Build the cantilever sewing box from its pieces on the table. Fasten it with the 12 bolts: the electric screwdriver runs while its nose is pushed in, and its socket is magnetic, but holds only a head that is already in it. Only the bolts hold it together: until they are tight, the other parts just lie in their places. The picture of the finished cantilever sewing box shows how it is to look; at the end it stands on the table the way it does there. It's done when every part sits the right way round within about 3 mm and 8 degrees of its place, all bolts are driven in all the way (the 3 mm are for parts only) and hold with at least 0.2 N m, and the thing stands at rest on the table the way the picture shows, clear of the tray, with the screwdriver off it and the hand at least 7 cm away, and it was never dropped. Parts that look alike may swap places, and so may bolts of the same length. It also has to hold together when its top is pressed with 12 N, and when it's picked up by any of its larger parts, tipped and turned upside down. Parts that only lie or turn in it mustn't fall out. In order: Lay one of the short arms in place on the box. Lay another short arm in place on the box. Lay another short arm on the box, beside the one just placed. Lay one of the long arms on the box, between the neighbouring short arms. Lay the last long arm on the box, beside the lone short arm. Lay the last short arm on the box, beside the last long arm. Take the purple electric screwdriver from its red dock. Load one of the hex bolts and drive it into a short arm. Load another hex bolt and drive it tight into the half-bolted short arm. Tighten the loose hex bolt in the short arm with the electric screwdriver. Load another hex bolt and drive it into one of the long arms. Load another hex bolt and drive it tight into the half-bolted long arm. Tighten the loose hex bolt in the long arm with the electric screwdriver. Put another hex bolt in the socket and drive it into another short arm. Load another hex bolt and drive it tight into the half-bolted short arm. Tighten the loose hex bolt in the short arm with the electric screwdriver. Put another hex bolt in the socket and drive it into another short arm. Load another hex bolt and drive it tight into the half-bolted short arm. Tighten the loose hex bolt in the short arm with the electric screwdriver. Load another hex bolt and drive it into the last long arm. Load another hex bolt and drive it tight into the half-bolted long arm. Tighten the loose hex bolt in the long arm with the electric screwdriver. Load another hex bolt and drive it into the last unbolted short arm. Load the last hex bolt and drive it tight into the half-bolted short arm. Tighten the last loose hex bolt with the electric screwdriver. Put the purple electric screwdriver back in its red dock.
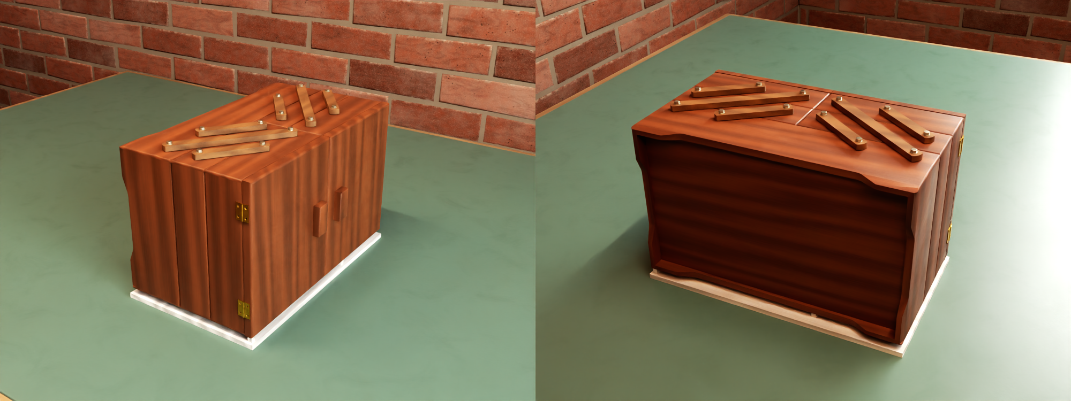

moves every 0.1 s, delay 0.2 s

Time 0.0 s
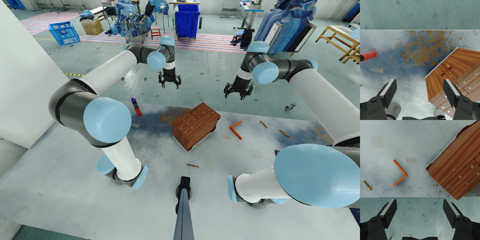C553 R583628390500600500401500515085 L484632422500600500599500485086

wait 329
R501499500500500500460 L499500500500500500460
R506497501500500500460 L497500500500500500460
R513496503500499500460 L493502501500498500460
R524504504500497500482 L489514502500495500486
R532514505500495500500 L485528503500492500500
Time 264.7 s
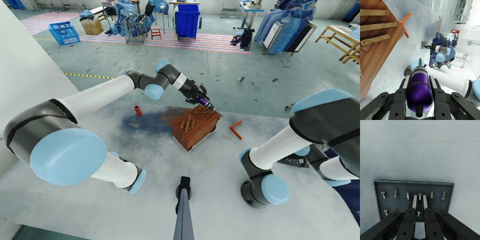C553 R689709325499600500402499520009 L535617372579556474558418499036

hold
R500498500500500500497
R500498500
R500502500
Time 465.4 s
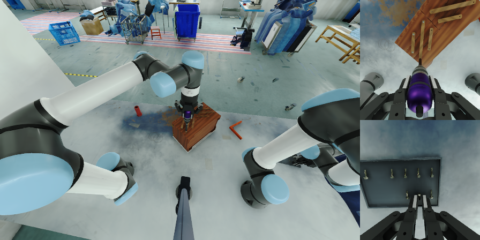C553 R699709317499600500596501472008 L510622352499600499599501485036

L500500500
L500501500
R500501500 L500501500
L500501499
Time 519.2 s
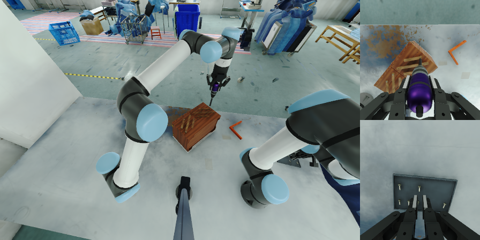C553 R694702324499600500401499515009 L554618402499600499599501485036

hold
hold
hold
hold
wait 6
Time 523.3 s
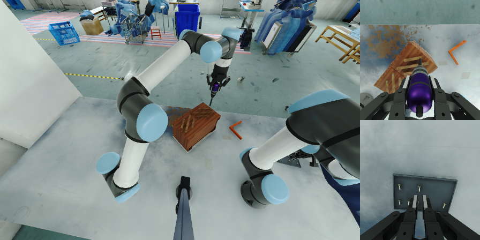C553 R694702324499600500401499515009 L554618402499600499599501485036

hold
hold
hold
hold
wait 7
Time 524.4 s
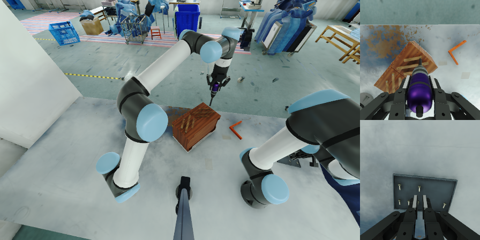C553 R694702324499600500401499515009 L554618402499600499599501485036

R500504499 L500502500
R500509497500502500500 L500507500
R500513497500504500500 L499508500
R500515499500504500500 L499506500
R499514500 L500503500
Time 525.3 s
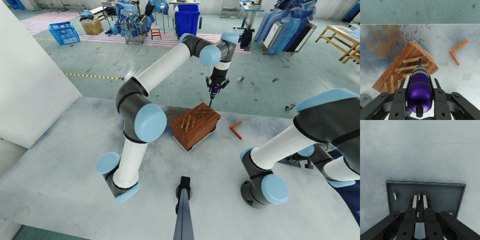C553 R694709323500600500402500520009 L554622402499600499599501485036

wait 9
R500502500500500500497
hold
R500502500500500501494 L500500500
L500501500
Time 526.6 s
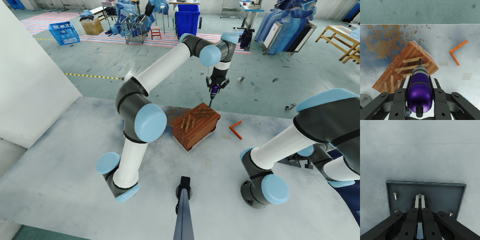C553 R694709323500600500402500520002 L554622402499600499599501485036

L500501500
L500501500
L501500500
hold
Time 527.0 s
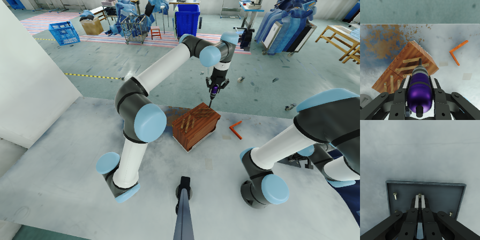C553 R694709323499600500402499520002 L554623402499600499599501485036

R500500500
R500495500
R500489500
R501485500
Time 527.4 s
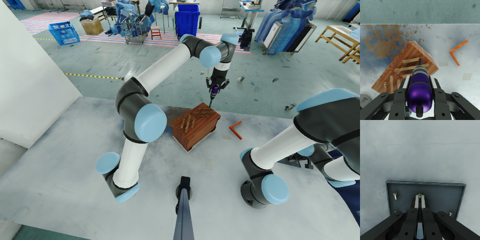C553 R694709323499600500402499520002 L554623402499600499599501485036

R501486500
R500492500500500500500
hold
hold
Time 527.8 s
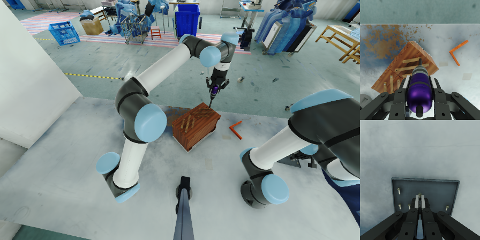C553 R694704323499600500402499520002 L554623402499600499599501485036

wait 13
L500500500
L500501500
L499502500
hold
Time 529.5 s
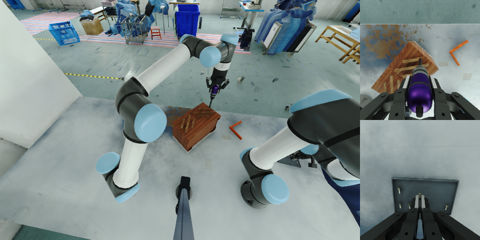C553 R694703323500600500402499520002 L554623402499600499599501485036

L499501500
L500502499
hold
hold
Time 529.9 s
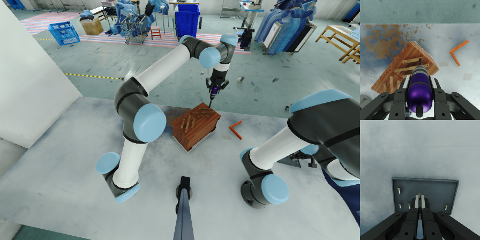C553 R694703323500600500402499520002 L554624402499600499599501485036

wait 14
L500500500
L500499500
hold
L501499500
L501500500
L500500500
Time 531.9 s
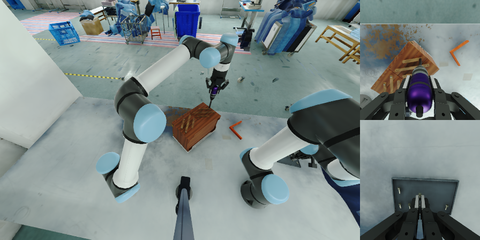C553 R694703323500600500402499520002 L554624401499600499599501485036

L500500499
L500501500
hold
L500501500
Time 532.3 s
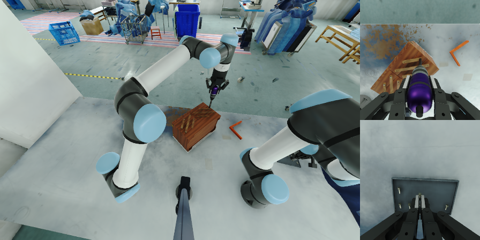C553 R694703323500600500402499520002 L554624401499600500599501485036

hold
hold
hold
hold
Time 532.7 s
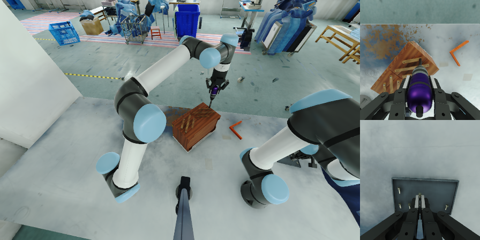C553 R694703323500600500402499520002 L554624402499600499599501485036

hold
hold
hold
hold
hold
hold
hold
hold
hold
L500500500
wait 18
L500499500
L500498500
L500497500
L500497499
hold
L500499499
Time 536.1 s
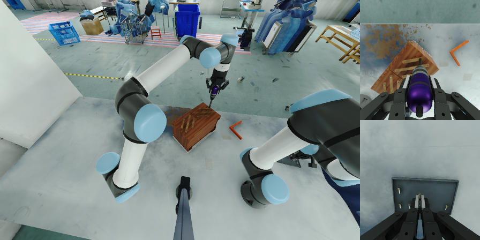C553 R694703323500600500402499520002 L554624401499600499599501485036

L500501500
hold
L500500500
hold
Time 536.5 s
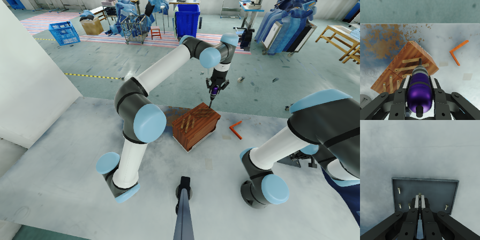C553 R694703323500600500402499520002 L554624401499600499599501485036

hold
hold
hold
hold
hold
hold
hold
hold
hold
hold
hold
L500501500
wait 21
L500500500
L500499499
L500498500
L500498501
L500498502
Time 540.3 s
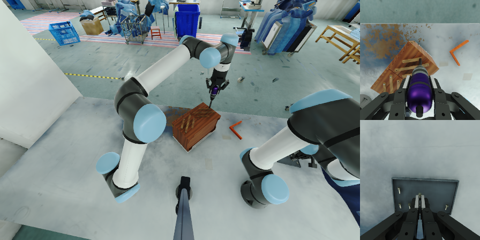C553 R694703323500600500402499520002 L554624401499600499599501485036

L499498501
L499499500
L500500500
L500501500
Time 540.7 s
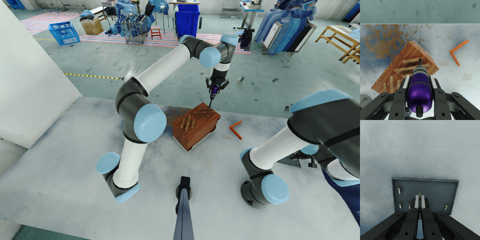C553 R694703323500600500402499520002 L554624402499600499599501485036

L500501500
hold
hold
hold
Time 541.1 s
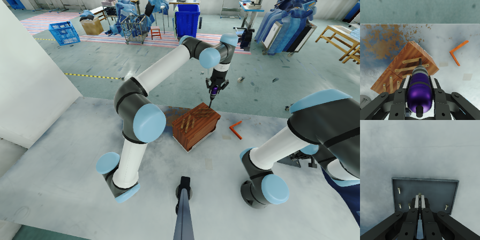C553 R694703323500600500402499520002 L554624402499600499599501485036

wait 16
R497496500502501502500 L500502500
R493490502504504506500 L499503500
R488486504505506509500 L499505500
R483486505506508512500 L500505500
R477487507506509514500 L500505500
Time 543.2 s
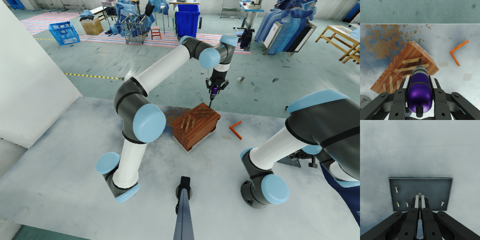C553 R692700324494600504403493524002 L554624402500600499599500485036

R471486511505509516500
R468484512503509516500 L500504500
R466483512503509516500
R466484511502509516500
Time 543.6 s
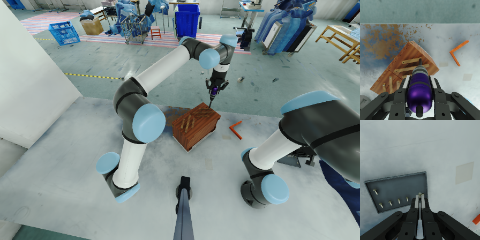C553 R681694327476596513410473535002 L554625402499600499599500485036

R465486511501509516500
R465487511500509516500
R465488512499509516500
R465488512498509517500
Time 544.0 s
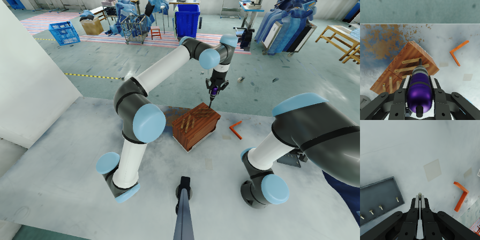C553 R667688332458589520424454546002 L554625402499600499599501485036

R466487510497509516500
R466487510496508516500
R466487511496508516500
R466486511495508516500
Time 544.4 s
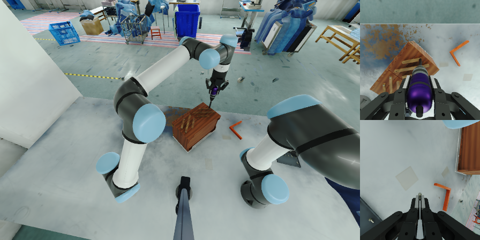C553 R652682337442578523443441557002 L554625402499600499599501485036

R466485510494508515500
R465485509494508515500 L500502500
R465486507493508515500 L500499501
R466486508492507515500 L500499501
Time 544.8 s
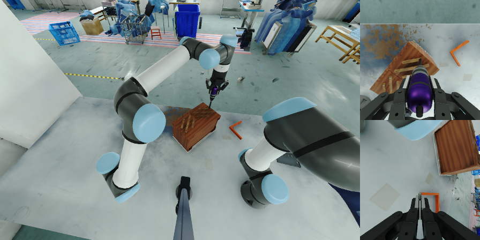C553 R637676341429566525464436568002 L554625402499600499599501485036

R466486510492507515500
R466487510492507514500
R466488510491507514500
R467489511490507514500
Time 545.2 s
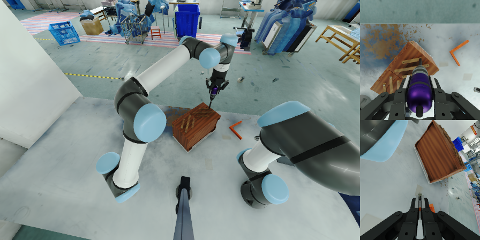C553 R622670345420553526485440578002 L554625402499600499599501485036

R467489511490506514500
R466488510490506513500
R464487510490506513500
R464487510489506513500
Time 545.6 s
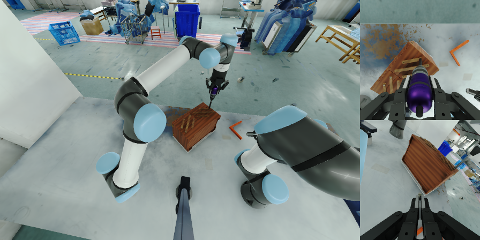C553 R608665350413541527504451587002 L554625402499600499599501485036

R465487510488506513500
R465488511488506512500
R465489511488506512500
R467491510488505512500
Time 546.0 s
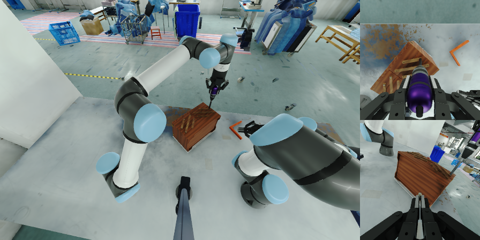C553 R592659354409530528519469593002 L554625402499600499599501485036

R470493509488505511500
R473495508489505510500
R474496508490504509500
R476497507493503506500
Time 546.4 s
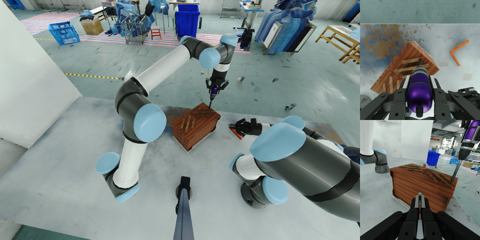C553 R580656358407521530528488595002 L554625402499600499599501485036

R479498506
R483500505500501501500
R489501504
R494501502
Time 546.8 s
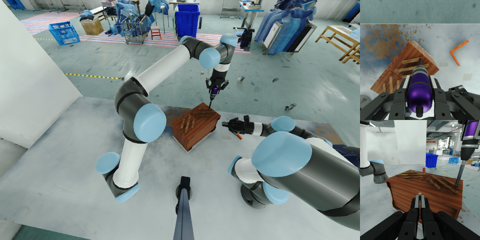C553 R569655362406516531532500595002 L554625402499600499599501485036

hold
hold
hold
hold
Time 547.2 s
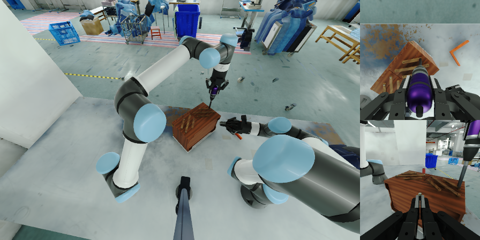C553 R567655363406515532532500595002 L554625402499600499599501485036

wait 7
L500498500
L500496500
L499495500
L499495500
hold
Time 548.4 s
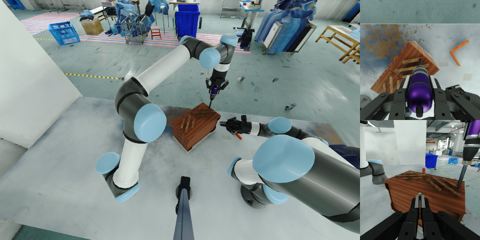C553 R567655363406515532532500595002 L554625402499600499599501485036

hold
hold
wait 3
L500495500
L500490500
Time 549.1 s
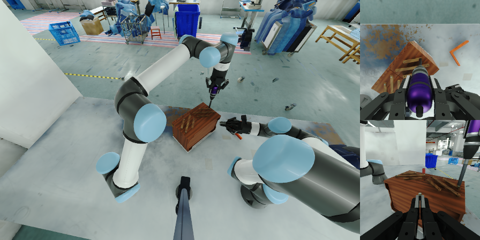C553 R567655363406515532532500595002 L554623402499600499599501485036

L500485501
L500482502
L500483503
L501485502
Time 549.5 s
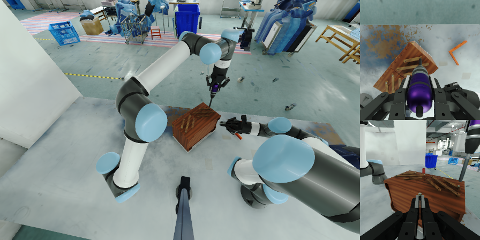C553 R567655363406515532532500595002 L554619402499600499599501485036

L501491501
hold
hold
L500499500
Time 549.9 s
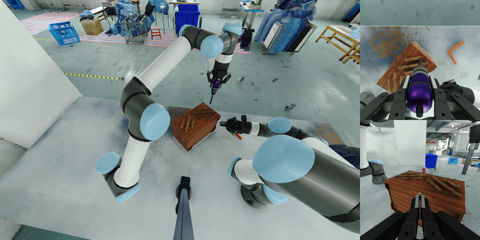C553 R567655363406515532532500595002 L554614403499600499599501485036

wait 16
L500499499
L502496493
L504493485
L506493474
L508496466
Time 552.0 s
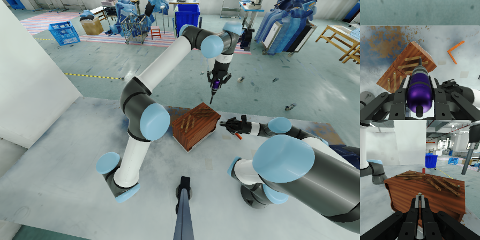C553 R567655363406515532532500595002 L554614402499600499599501485036

L511499460
L512500458
L512500461
L511499463
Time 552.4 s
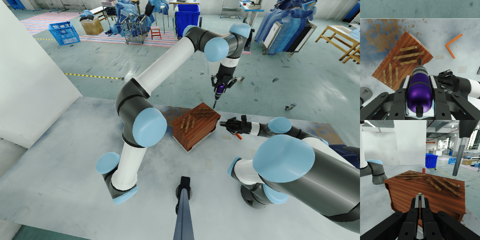C553 R567655363406515532532500595002 L558612388499600499599501485036

L509499469
L507500475
L505500481
L503499486
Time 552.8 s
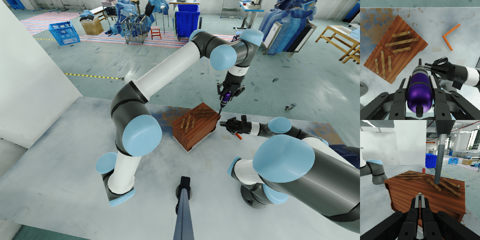C553 R567655363406515532532500595002 L563612372499600500599501485036

L502499492
hold
hold
hold
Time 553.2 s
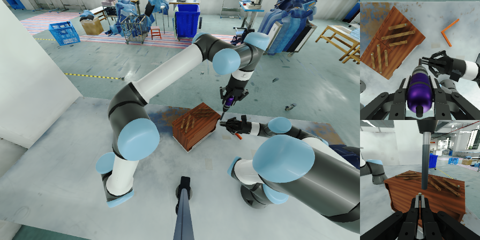C553 R567655363406515532532500595002 L564612365499600499599501485036

hold
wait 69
L500500499500502500500
L499500497500507500500
L499501495500510500500
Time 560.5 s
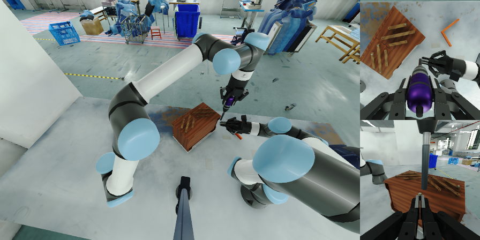C553 R567655363406515532532500595002 L564613366499600499599501485036

L500501495500511500500
L500502497500511500500
L500502498500511500500
L500501499500510500500
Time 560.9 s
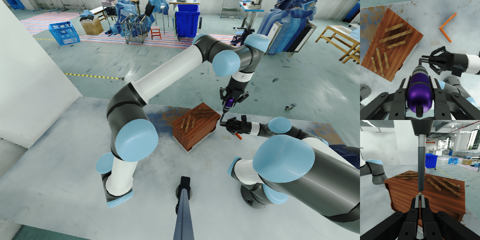C553 R567655363406515532532500595002 L564613364499600499596501472036

hold
hold
hold
hold
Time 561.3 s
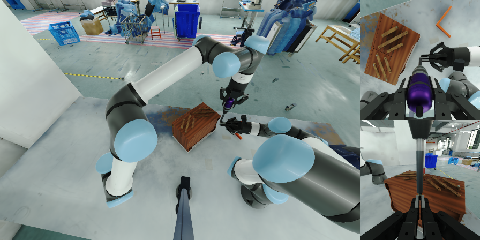C553 R567655363406515532532500595002 L564614363499600499592501460036

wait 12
L500500500
L501501500
L501501500
L501501500
L500501500
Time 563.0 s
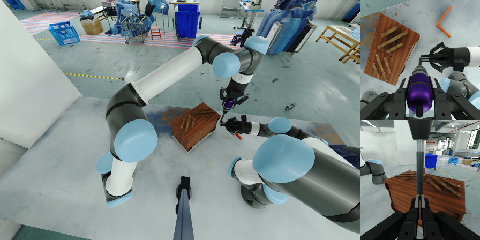C553 R567655363406515532532500595002 L564615363499600499592501460036

L500501500
R500499500 L500501500
hold
L500502500
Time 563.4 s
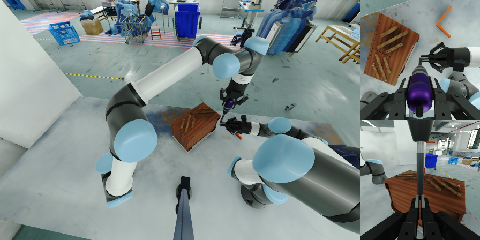C553 R567655363406516532532500595002 L564615363499600499592501460036

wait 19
L500500500
L499498500
L499497500500499500500
L500498500500497500500
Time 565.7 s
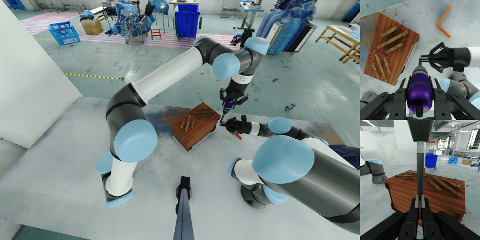C553 R567655363406516532532500595002 L564615363499600499592501460036

L500499500500496500500
L500499500500495500500
L500499501500496500500
L500500501500498500500
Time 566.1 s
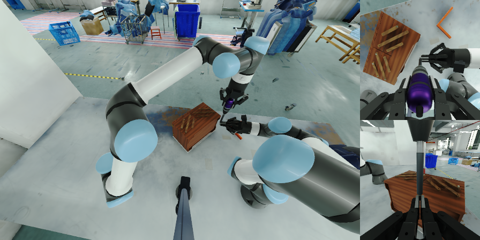C553 R567655363406515532532500595002 L564615363499600499593501464036

L500501500
hold
L501501500
hold
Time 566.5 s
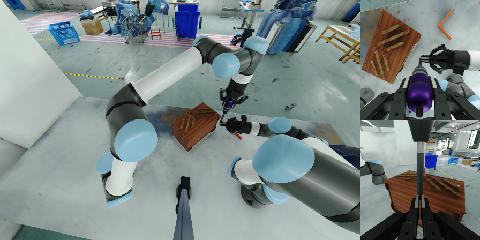C553 R567655363406516532532500595002 L564615364499600499594501467036

hold
L500501500
hold
hold
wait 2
